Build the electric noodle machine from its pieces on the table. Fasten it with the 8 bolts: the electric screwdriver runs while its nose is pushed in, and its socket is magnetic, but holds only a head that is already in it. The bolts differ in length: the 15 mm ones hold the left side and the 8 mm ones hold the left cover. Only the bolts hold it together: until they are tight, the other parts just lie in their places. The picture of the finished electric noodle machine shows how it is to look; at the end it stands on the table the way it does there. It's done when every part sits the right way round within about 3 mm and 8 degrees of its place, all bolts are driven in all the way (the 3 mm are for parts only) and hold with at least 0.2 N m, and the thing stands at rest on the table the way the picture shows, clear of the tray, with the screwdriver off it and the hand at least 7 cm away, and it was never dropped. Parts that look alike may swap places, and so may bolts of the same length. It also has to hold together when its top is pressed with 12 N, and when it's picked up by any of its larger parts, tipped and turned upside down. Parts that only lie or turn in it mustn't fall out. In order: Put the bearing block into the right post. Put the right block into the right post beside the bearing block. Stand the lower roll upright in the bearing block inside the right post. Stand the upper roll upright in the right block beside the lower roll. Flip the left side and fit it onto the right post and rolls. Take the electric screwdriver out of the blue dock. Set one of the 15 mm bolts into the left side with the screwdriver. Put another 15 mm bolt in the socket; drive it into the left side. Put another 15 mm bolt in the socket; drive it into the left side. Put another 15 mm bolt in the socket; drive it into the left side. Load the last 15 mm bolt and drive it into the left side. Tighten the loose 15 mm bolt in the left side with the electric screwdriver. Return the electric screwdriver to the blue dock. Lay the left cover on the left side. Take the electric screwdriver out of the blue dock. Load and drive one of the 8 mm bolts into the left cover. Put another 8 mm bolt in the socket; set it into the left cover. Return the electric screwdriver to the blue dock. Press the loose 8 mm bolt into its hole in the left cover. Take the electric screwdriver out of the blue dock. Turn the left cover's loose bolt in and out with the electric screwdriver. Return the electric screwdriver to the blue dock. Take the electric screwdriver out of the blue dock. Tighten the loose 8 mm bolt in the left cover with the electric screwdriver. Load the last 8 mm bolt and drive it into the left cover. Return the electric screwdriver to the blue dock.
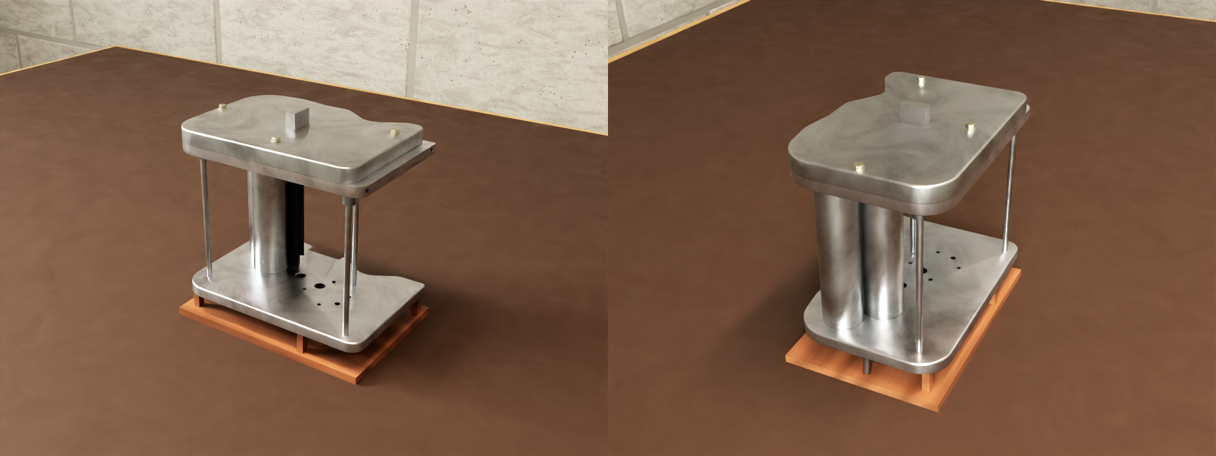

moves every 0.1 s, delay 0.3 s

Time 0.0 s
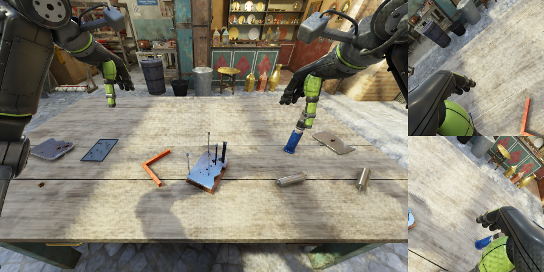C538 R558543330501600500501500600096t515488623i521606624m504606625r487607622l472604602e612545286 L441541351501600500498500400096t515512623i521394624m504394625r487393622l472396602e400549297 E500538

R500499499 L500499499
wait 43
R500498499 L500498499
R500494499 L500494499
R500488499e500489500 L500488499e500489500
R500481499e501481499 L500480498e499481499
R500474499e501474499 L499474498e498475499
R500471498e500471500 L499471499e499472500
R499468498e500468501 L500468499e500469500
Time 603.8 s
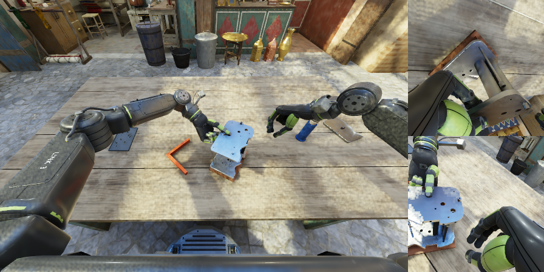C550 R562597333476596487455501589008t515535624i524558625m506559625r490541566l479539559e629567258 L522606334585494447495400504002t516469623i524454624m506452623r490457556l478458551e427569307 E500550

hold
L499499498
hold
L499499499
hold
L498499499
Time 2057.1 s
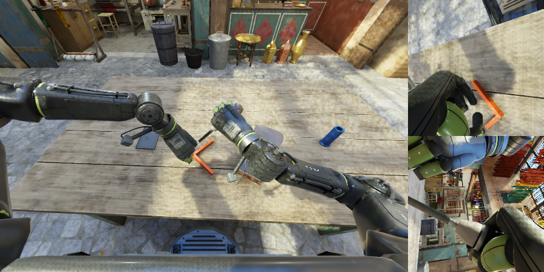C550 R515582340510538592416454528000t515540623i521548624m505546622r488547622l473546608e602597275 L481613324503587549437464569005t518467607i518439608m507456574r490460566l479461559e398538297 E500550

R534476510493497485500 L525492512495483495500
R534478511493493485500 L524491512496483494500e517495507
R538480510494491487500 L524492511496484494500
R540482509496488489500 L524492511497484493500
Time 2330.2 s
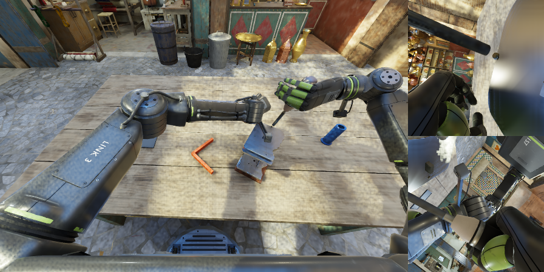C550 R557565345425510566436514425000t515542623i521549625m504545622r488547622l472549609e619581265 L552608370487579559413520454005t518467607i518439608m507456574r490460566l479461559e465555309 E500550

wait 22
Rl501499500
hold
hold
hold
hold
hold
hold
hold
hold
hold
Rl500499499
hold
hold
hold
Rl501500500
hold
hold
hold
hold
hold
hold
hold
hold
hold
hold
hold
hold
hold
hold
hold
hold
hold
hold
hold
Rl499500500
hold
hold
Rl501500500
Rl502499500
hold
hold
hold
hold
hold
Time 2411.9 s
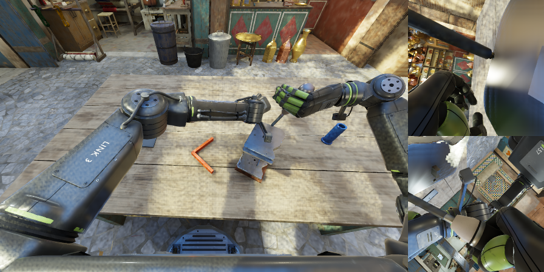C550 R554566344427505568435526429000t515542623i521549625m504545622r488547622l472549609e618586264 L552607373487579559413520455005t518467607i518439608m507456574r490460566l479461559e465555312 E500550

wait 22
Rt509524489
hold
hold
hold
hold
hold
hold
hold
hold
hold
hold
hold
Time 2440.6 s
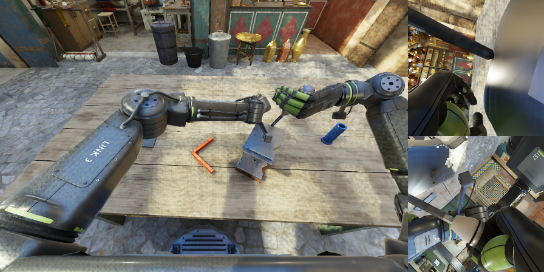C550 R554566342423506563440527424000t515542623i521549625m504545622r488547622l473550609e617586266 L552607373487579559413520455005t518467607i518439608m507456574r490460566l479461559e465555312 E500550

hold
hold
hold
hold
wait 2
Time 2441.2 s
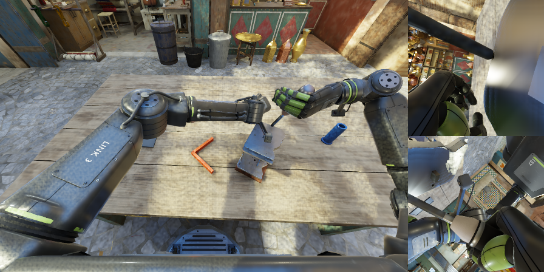C550 R553566342421508561443528423000t515542623i521549625m504545622r488547622l472550609e616585268 L552607373487579559413520455005t518467607i518439608m507456574r490460566l479461559e465555312 E500550

hold
R498499499499498499500t509524489
R498500497500493498500
R497500497500491497500l500499500
R497500498500494498500
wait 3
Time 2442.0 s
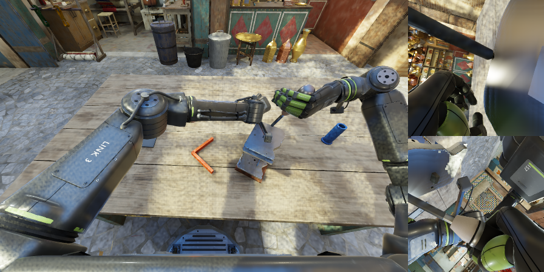C550 R553566341417509554450530418000t516542623i521549625m504545622r488547622l472550609e615585271 L552607373487579559413520455005t518467607i518439608m507456574r490460566l479461559e465555312 E500550

R499499499l502499500
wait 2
Rt508524489
Rl501498499
hold
R499500499499498499500
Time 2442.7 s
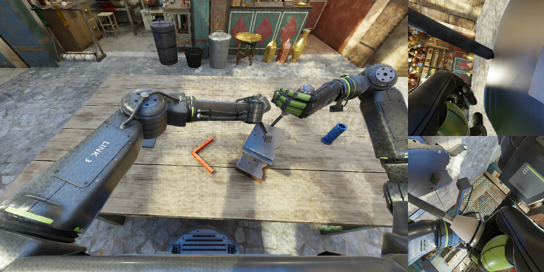C550 R553567341416510553452530418000t515542623i521548625m504545622r488547622l472549609e614584272 L552607373487579559413520455005t518467607i518439608m507456574r490460566l479461559e465555312 E500550

R498500497500494498500
R497500497500490497500
hold
Rl502500500
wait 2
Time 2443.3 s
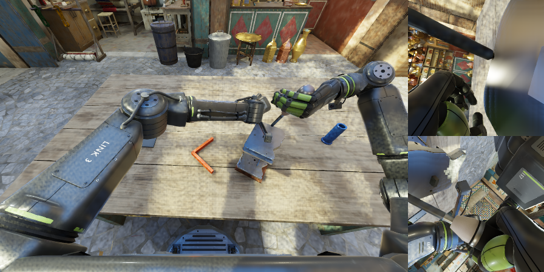C550 R552567340412512546460532414000t515542623i521548625m504545622r488547622l472549609e613584275 L552607373487579559413520455005t518467607i518439608m507456574r490460566l479461559e465555312 E500550

R499499499
hold
hold
Rl500499500
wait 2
R499499499500498500500l502498499
R499500497500493498500
R498500496500490497500
R498500498500493498500
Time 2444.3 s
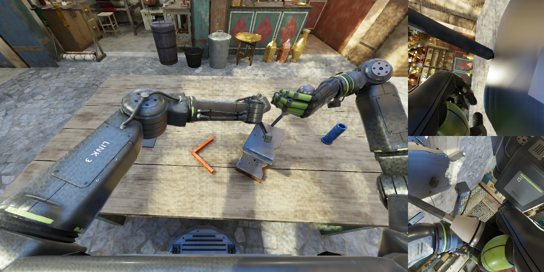C550 R552567340411513545461532413000t515542623i521548625m504545622r488547622l472550609e613583276 L552607373487579559413520455005t518467607i518439608m507456574r490460566l479461559e465555312 E500550

Rl501500500
hold
hold
R499499499
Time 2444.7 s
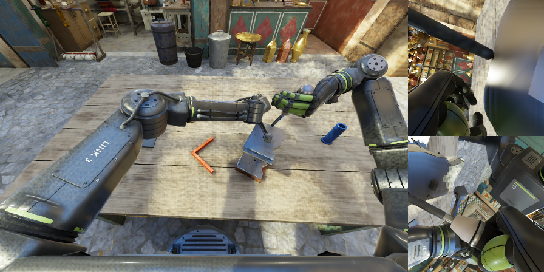C550 R552567338408516535471533410000t515542623i521548625m504545622r488547622l473549609e610582280 L552607373487579559413520455005t518467607i518439608m507456574r490460566l479461559e465555312 E500550

hold
hold
hold
hold
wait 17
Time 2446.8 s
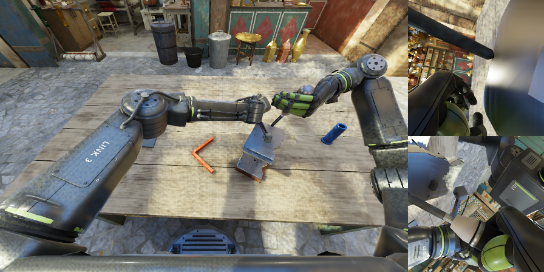C550 R552567338408516535471533410000t515542623i521548625m504545622r488547622l472549609e610582280 L552607373487579559413520455005t518467607i518439608m507456574r490460566l479461559e465555312 E500550

hold
hold
hold
Rl500499500
hold
hold
hold
Rl502499499
hold
hold
Rl501500500
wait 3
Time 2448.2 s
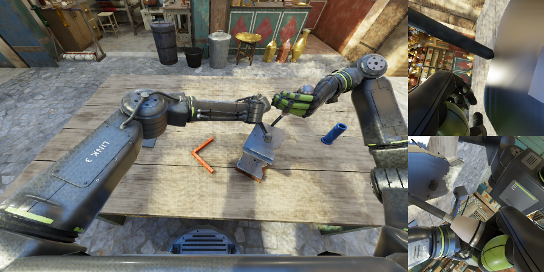C550 R552567338408516535471533410000t516542623i521549625m504545622r488547622l472549609e610582280 L552607373487579559413520455005t518467607i518439608m507456574r490460566l479461559e465555312 E500550

hold
hold
hold
hold
hold
hold
hold
hold
hold
hold
hold
hold
hold
hold
hold
hold
hold
hold
Rt509524489
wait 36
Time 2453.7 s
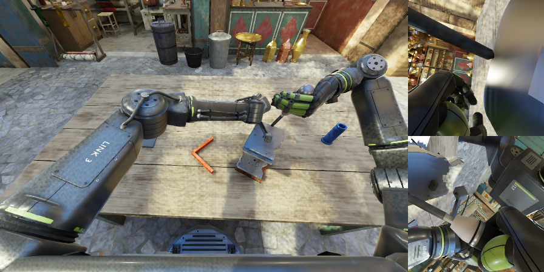C550 R552567338408516535471533410000t516542623i521549625m504545622r488547622l472549609e610582280 L552607373487579559413520455005t518467607i518439608m507456574r490460566l479461559e465555312 E500550

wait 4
R498498504496502500500
R497497511492505500500
R498497511493504500500e498495506
R499498505496502500500
R499499500
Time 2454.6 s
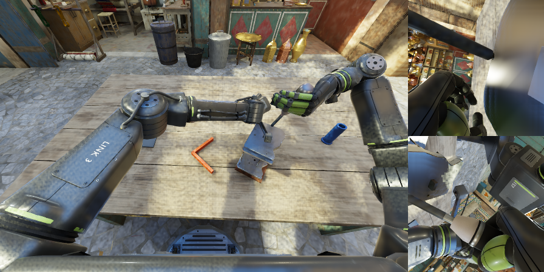C550 R552567340409517537469530410000t516542623i521549625m504545622r488547622l472549609e610582280 L552607373487579559413520455005t518467607i518439608m507456574r490460566l479461559e465555312 E500550

Rl500501500 L499498499
hold
hold
hold
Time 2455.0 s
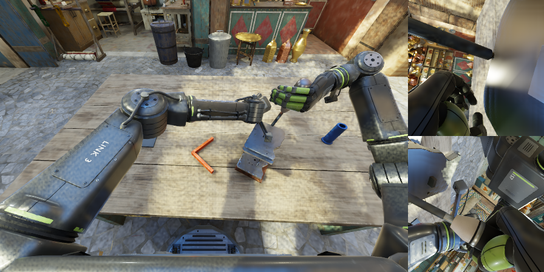C550 R552566342410519538466525409000t516542623i521549625m504545622r488547622l472549609e610580282 L552607373487579559413520455005t518467607i518439608m507456574r490460566l479461559e465555312 E500550

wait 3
Rl501499500
R499499501499500500500
R499498508495503500500
R498498512493505500500
R498498508495504500500
Rt508524489
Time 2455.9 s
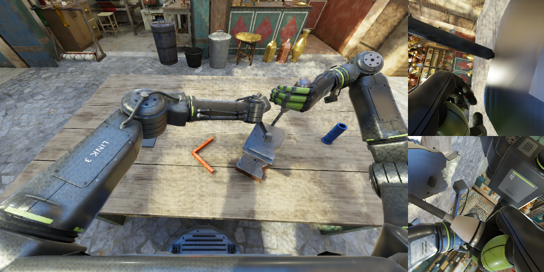C550 R552566343410520539466523409000t516542623i521549625m504545622r488547622l472550609e610580282 L552607373487579559413520455005t518467607i518439608m507456574r490460566l479461559e465555312 E500550

hold
hold
hold
hold
hold
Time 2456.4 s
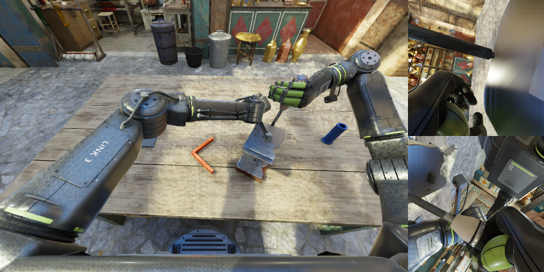C550 R552566346412522542462517409000t516542623i521549625m504545622r488547622l472550609e608579284 L552607373487579559413520455005t518467607i518439608m507456574r490460566l479461559e465555312 E500550

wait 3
R499499501499500500500
R499498507495503500500
R498498511493505500500
R498498507
R499498501499501500500
hold
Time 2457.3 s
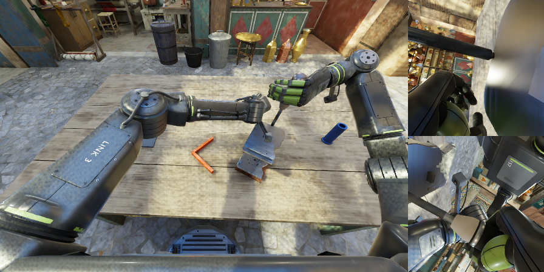C550 R552566348413524543459513410000t516542623i521549625m504545622r488547622l472550609e608579285 L552607373487579559413520455005t518467607i518439608m507456574r490460566l479461559e465555312 E500550

R499498499
hold
hold
hold
hold
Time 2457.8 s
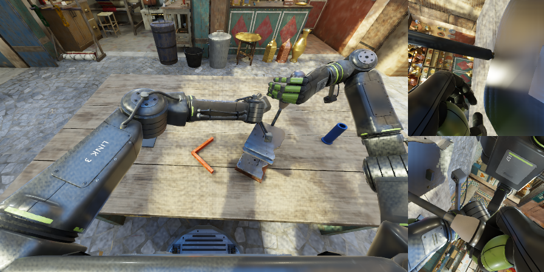C550 R551566349414525544457510410000t516542623i521549625m504545622r488547622l472550609e607579285 L552607372487579559413520455005t518467607i518439608m507456574r490460566l479461559e465555312 E500550

hold
hold
R499498500499501499500
R499498506496503499500
R499498510493505499500
R499498507
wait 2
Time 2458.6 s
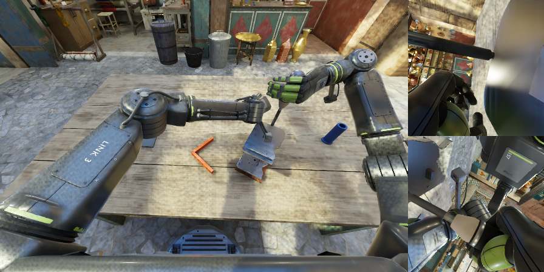C550 R552566351415526545455508411000t516542623i521549625m504545622r488547622l472550609e607578286 L552607372487579559413520455005t518467607i518439608m507456574r490460566l479461559e465555312 E500550

hold
hold
hold
hold
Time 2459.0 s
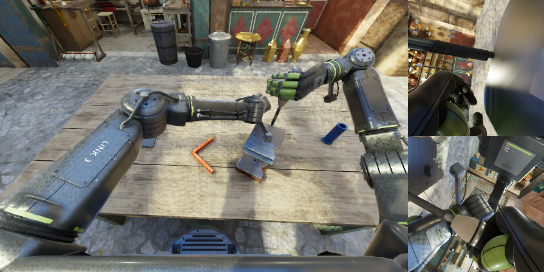C550 R555564353415528545454504411000t516542623i521549625m504545622r488547622l472550609e610576288 L555605373487579559414520454005t518467607i518439608m507456574r490460566l479461559e469553311 E500550

hold
hold
hold
hold
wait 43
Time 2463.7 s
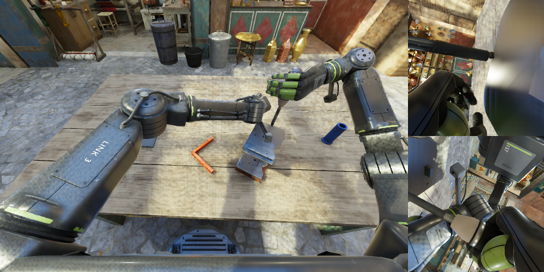C550 R555564353415528545454504411000t516542623i521549625m504545622r488547622l472550609e610576288 L555605373487579559414520454005t518467607i518439608m507456574r490460566l479461559e469553311 E500550

hold
hold
hold
hold
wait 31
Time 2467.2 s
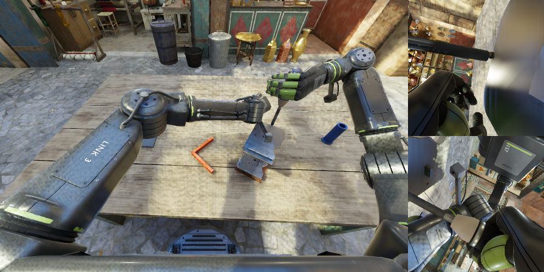C550 R555564353415528545454504411000t516542623i521549625m504545622r488547622l472550609e610576288 L555605373487579559414520454005t518467607i518439608m507456574r490460566l479461559e469553311 E500550

hold
hold
hold
hold
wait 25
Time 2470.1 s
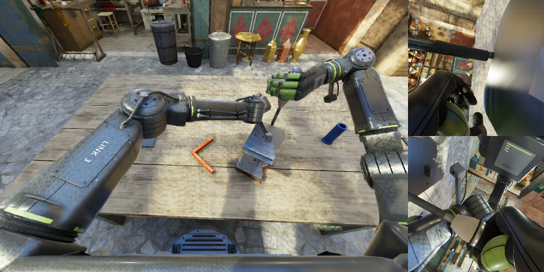C550 R555564353415528545454504411000t516542623i521549625m504545622r488547622l472550609e610576288 L555605373487579559414520454005t518467607i518439608m507456574r490460566l479461559e469553311 E500550

hold
hold
hold
hold
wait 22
